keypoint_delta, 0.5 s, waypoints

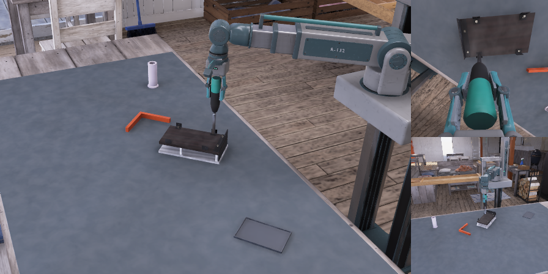R 54 885 1676, -3 100 -2, -94 -2 33, 34. Base. Camera 1097, 1 54 84, 100 -2 0

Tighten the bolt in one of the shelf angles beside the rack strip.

R498506500470499511534501489 B500500500
